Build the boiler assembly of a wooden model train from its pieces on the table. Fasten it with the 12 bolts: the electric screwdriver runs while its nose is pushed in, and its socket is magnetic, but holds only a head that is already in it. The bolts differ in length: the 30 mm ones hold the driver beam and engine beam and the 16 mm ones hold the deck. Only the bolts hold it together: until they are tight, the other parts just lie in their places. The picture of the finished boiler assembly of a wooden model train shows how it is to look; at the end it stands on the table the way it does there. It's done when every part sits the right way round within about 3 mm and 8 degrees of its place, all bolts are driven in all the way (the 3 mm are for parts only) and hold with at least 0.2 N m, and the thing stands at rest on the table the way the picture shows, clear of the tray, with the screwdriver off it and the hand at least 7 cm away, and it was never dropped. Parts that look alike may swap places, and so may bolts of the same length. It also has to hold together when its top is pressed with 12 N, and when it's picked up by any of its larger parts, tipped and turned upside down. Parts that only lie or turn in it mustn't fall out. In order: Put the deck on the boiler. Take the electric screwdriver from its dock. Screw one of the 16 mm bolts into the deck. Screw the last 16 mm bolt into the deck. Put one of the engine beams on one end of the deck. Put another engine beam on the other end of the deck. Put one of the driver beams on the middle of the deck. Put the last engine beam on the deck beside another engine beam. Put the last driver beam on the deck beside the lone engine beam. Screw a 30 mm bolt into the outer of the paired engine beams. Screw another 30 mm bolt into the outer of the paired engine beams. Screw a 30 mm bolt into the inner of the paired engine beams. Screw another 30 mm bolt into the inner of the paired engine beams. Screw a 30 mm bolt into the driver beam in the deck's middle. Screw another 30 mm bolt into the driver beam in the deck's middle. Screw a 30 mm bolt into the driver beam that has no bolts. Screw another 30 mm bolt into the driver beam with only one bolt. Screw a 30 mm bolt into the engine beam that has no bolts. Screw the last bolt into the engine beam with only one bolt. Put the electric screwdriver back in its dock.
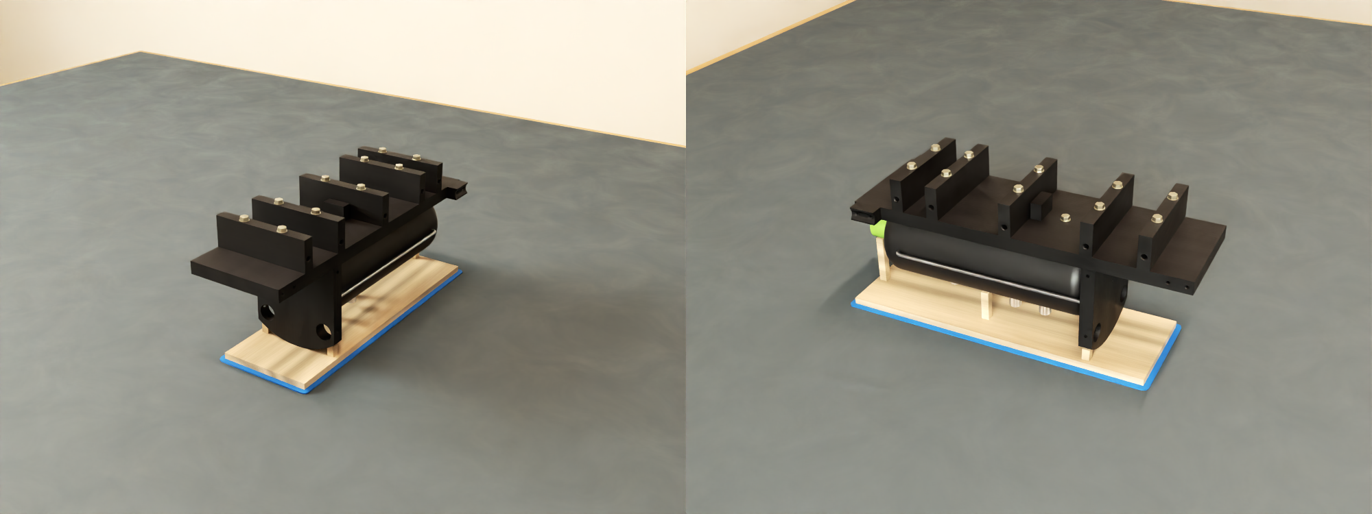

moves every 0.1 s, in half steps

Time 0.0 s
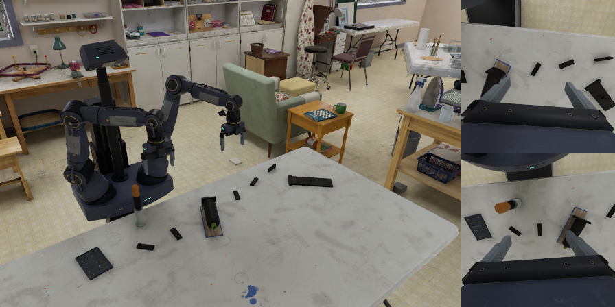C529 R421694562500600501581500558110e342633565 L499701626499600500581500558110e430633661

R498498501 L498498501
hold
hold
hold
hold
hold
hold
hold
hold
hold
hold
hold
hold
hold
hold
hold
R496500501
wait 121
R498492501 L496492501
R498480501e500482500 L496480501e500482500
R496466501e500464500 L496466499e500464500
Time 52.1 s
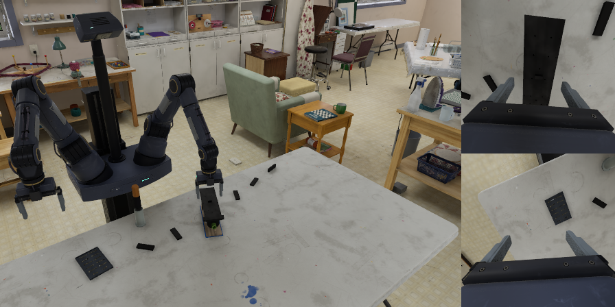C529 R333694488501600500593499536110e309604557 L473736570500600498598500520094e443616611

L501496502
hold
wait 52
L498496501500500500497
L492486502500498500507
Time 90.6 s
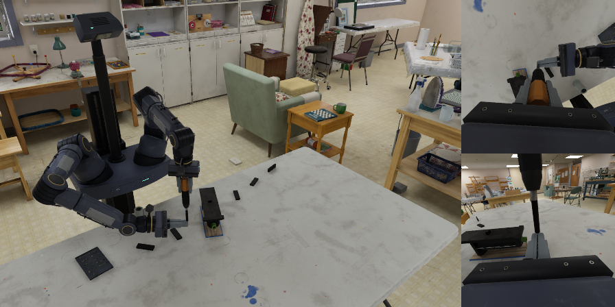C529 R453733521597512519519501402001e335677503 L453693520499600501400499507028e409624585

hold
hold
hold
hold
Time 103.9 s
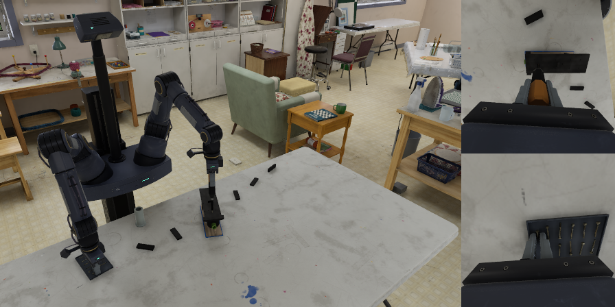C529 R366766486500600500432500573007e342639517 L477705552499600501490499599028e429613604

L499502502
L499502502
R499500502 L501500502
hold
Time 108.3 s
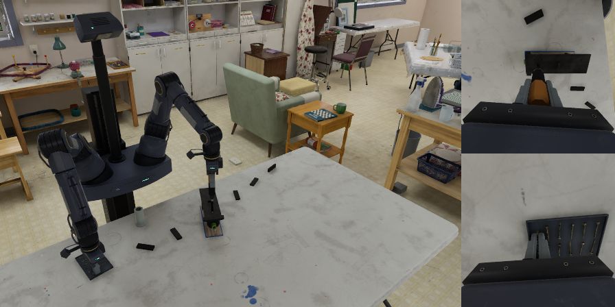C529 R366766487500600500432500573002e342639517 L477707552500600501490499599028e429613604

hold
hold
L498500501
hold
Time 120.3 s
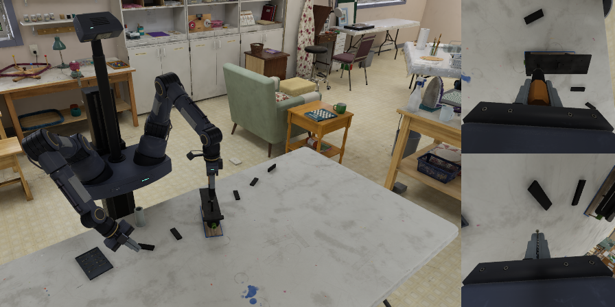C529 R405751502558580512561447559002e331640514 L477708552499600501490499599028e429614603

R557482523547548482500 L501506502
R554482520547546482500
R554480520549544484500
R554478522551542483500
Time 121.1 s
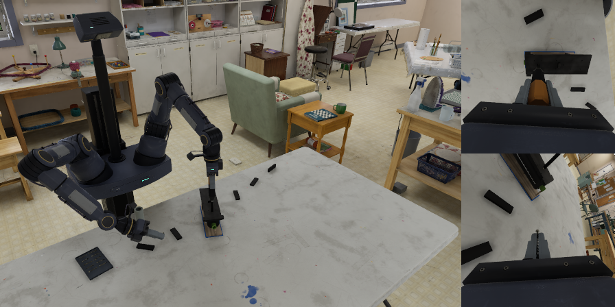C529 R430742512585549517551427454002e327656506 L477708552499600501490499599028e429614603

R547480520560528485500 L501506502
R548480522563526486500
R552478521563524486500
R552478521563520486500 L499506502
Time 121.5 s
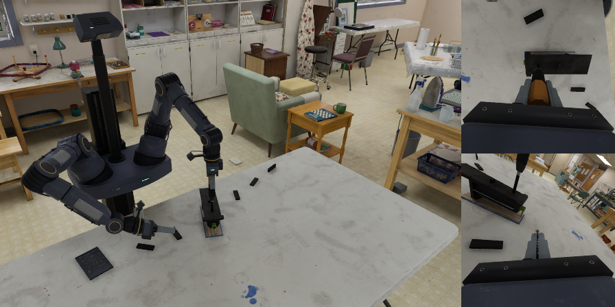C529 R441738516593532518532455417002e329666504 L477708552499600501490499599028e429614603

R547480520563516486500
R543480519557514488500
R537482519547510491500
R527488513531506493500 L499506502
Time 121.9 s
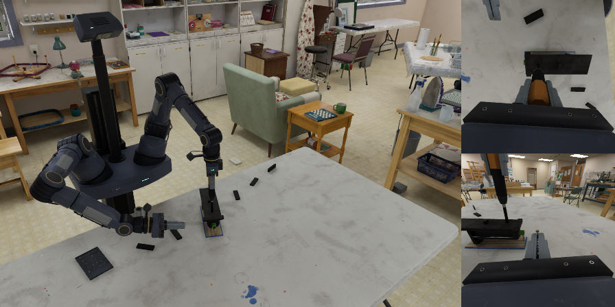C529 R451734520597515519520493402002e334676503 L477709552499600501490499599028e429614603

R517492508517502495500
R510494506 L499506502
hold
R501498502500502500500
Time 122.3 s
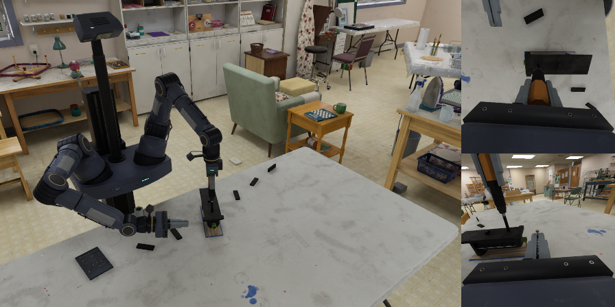C529 R453733521598512519519500402002e335678503 L477709552500600501490499599028e429614603

hold
hold
hold
L501506502
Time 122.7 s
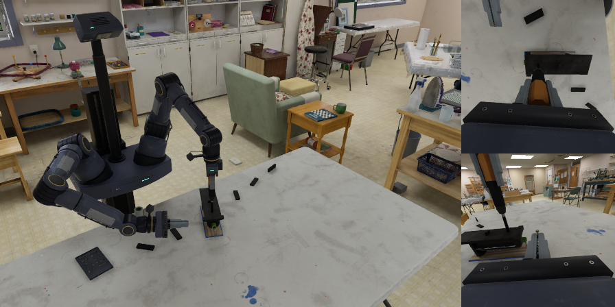C529 R453733521598512518518501402002e335678503 L477709552500600501490499599028e429614603

hold
hold
hold
L499506502
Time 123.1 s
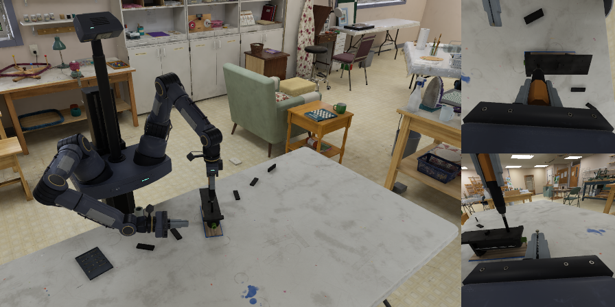C529 R453733521598512518518501402002e335678503 L477709552499600501490499599028e429614603

hold
hold
hold
hold
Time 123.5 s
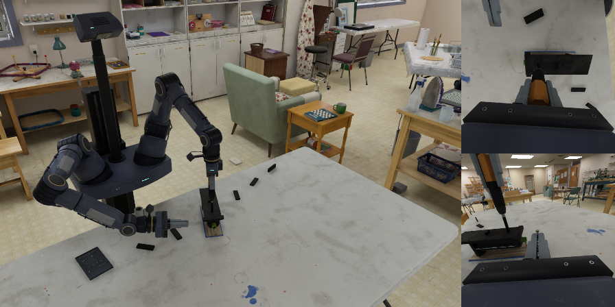C529 R453733521598512518518501402002e335678503 L477709552500600501490499599028e429614603

hold
hold
hold
hold
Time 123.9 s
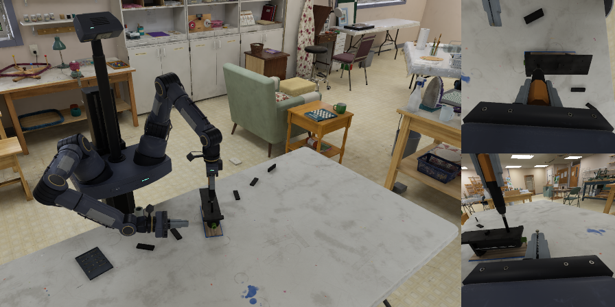C529 R453733521598512518518501402002e335678503 L477709552500600501490499599028e429614603

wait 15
L501502502
L500496500
L499484502
L499472502
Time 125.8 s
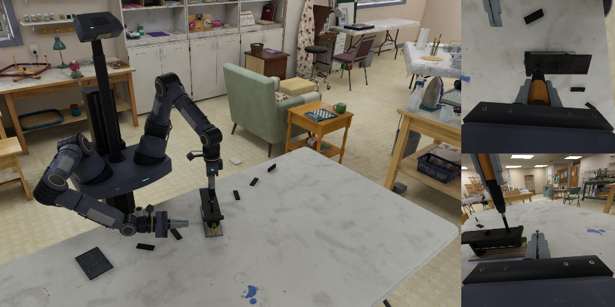C529 R454733521598512518518501402002e335678503 L477708552500600501490499599028e429614604

L496454499500506500500
L492448494500516500500
L487450485500528500500
L483452476500540500500
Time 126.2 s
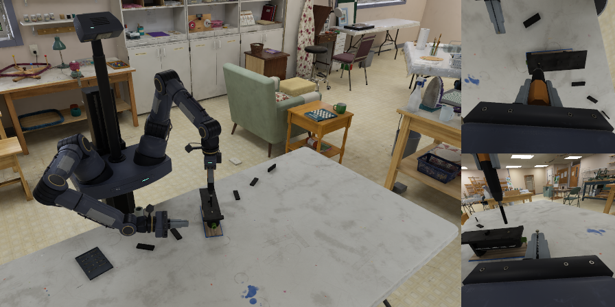C529 R454733521598512518518501402002e335678503 L475698551500600501501499600028e428612607

L474456466500552500500
L468462459498556501500
L462466455498558501500
L459470451500558500500
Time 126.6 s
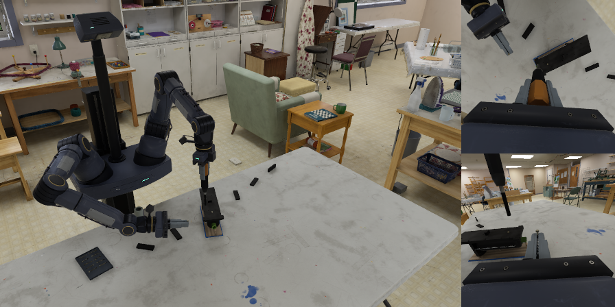C529 R454733521598512518518501402002e335678503 L469690541500600501542500591028e428612606

L459474449500558500500e491516469
L461478449500558500500
L461482451500558500500
L462488455500558500500
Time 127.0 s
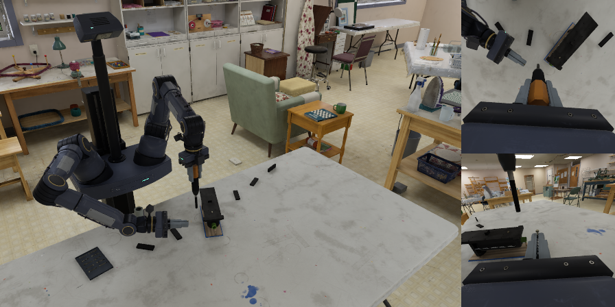C529 R453733521598512518518501402002e335678503 L461685530500600501577499564028e426615600

L465496458498558501500
L469504465498554501500
L478512475500544500500
L485518483500534500500
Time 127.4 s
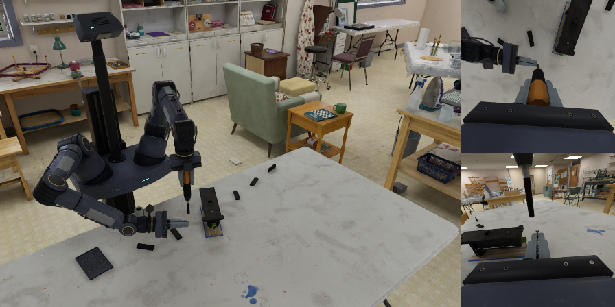C529 R453733521598512518518501402002e335678503 L454687521500600501596500528028e426619595

L493518491498520501500
L498514499498508501500
L497506503500502500500
L497502503
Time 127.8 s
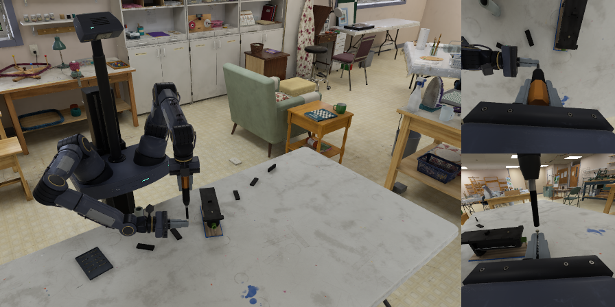C529 R453733521598512518518501402002e335678503 L453690520500600501598500519028e427620594

hold
hold
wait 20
L501502504
L501506504
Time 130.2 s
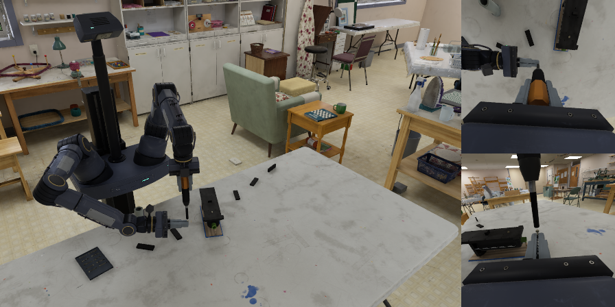C529 R453733521598512518518501402002e335678503 L453691520500600501598500519028e427620593

L501506502
L499504502
L499502502
L499500502500498500500
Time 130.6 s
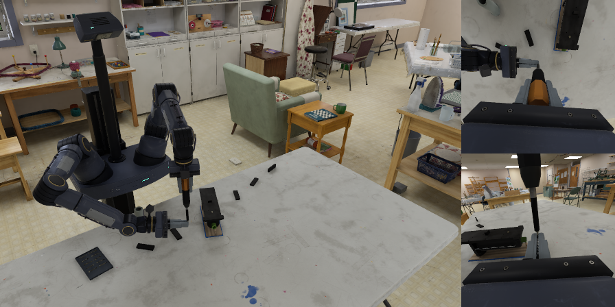C529 R453733521598512518518501402002e335678503 L453693520500600501598500519028e427621593

L499498502500480500500
L499498502500456500500
L499498502500430500500
L499498504500414500500
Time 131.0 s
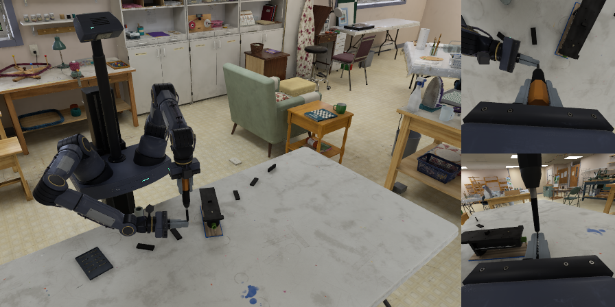C529 R453733521598512518518501402002e335678503 L453693520500600501587499549028e425621592

L499498504500404500500
L499498504500400500500
L499500504500400500500
L499500504500398500500
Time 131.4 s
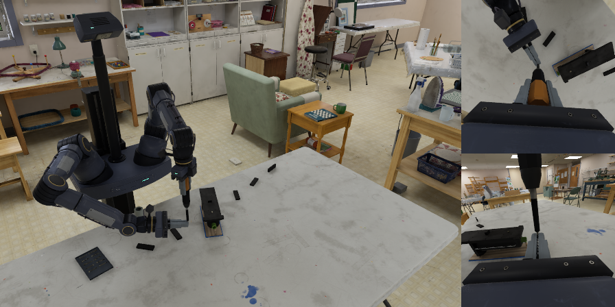C529 R453733521598512518518501402002e335678503 L453693520500600501531499595028e421620591

L499498504501400502500e477510484
L499498502500402500500
L499498502500400500500
L499498502500400500500
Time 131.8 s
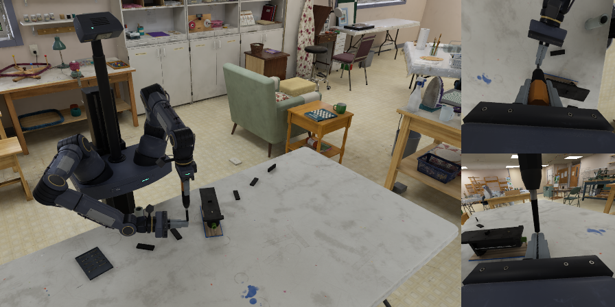C529 R453733521598512518518501402001e335678503 L453693520500600501456499590028e415622588

L499498504500402500500
L499498504500402500500
L501498504500406500500
L501498502500420500500
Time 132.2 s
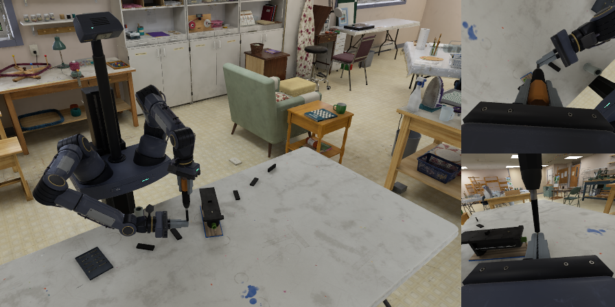C529 R453733521598512518518501402001e335678503 L453693521499600501407499537028e412623586

L499500502500442500500
L499498502500466500500
R499496504 L499496502500484500500
L499496502
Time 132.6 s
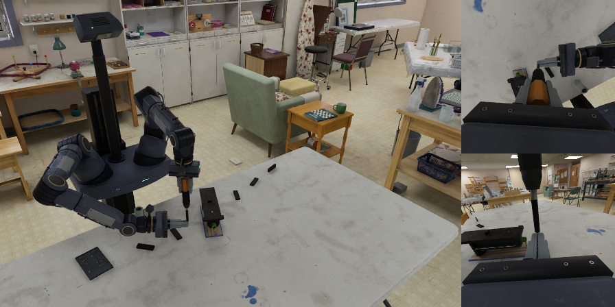C529 R453733521598512518518501402001e335678503 L453693520499600501400499507028e410624585

L499496502
hold
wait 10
L501494502
hold
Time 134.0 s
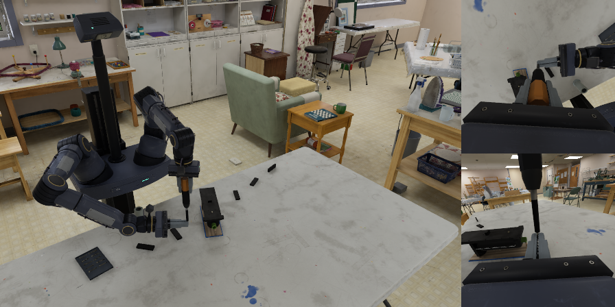C529 R453733521598512518518501402002e335678503 L453693520499600501400499507028e410624585

hold
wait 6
L499494504
hold
hold
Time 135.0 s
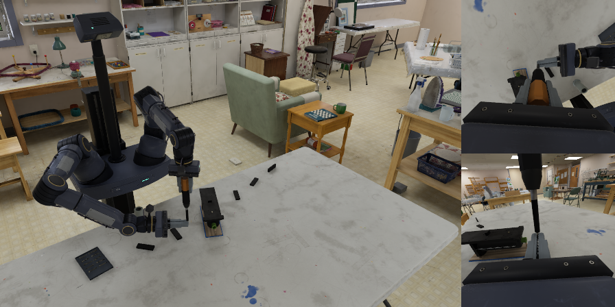C529 R453733521598512518518501402002e335678503 L453693521499600501400499507028e410624585

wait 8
R501500502501500502514 L501496502
R501500502501500502507 L501500502
L499500502
hold
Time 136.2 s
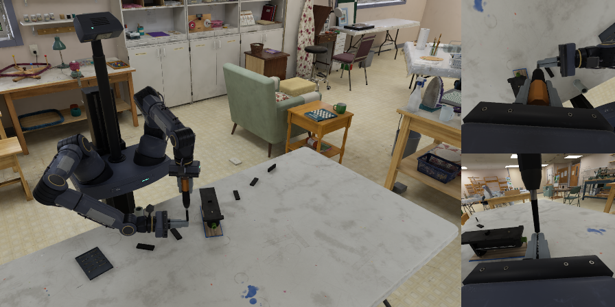C529 R454733521598512518518501402005e335678503 L453693521499600501400499507028e410624585

R499498502
hold
hold
hold
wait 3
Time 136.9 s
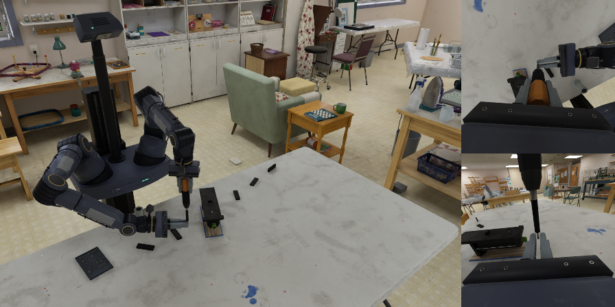C529 R453733521598512518518501402007e335678503 L453693521499600501400499507028e410624585

hold
hold
hold
hold
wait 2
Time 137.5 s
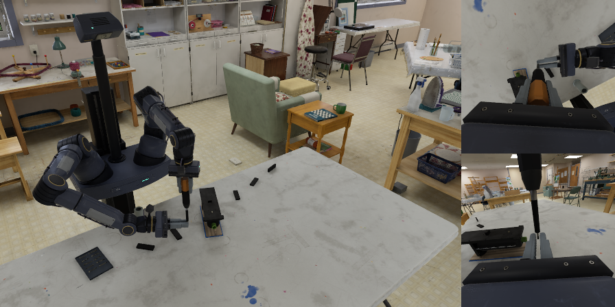C529 R453733521598512518518501402007e335678503 L453693521499600501400499507028e410624585

hold
hold
hold
hold
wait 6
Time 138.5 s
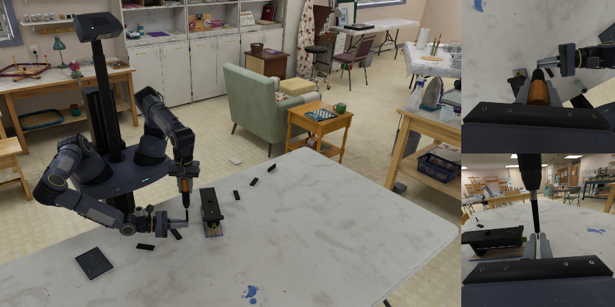C529 R453733521598512518518501402007e335678503 L453693521499600501400499507028e410624585

R496498501 L502492508499506498500
R490496501 L504488513499514498500
R481496499 L508482529500526500500
R472496497 L515480546500536500500
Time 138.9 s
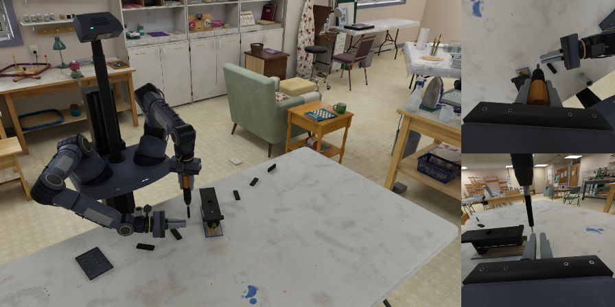C529 R450733520598512518518501402007e333677503 L455691525500600501402500522028e410621588

R466498497 L520480563500546500500
R459498495 L524484576501554502500
R463498496 L527488582501554502500e515462554
R470500496 L532492584500554500500
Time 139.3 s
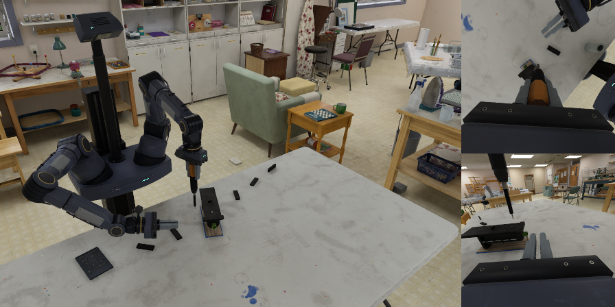C529 R442733519598512518518501402007e327675502 L460689541500600501419499558028e413612600

R479500498 L531498587500554500500
R487498498 L532502591500554500500
R494498502 L531506589500554500500
L531510589502554499500
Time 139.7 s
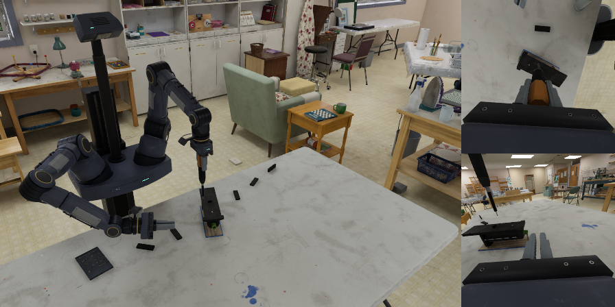C529 R440733518598512518518501402007e324673502 L467690560500600500450500586028e419605615

L526516578502554499500
L522522569501552502500
L516528556501544502500
L510532537500532500500
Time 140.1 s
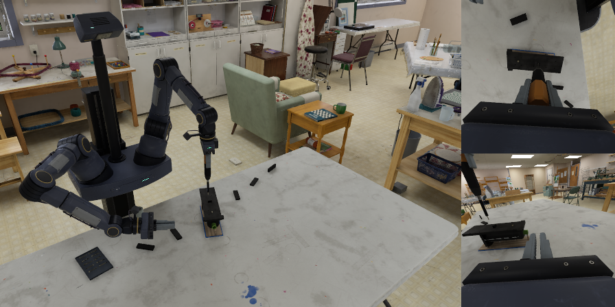C529 R440733518598512518518501402007e324674503 L472696574499600501484499599028e424603626

L506532521500520500500
L500530508500508500500
L499522502500502500500
R498498501 L498514501
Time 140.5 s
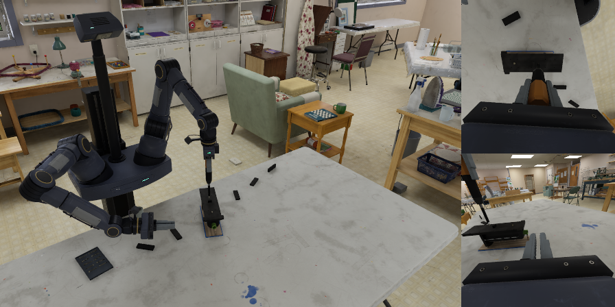C529 R440733518598512518518501402007e324674502 L472702575499600501490499599028e426604625

L499506502
L499502502
hold
hold
hold
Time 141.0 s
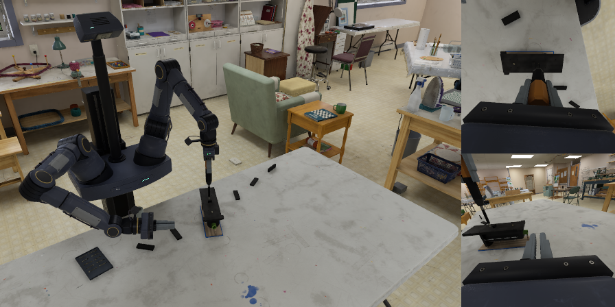C529 R440733518598512518518501402007e324673502 L472704575499600501490499599028e426604624

hold
hold
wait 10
L501498502
L500498500
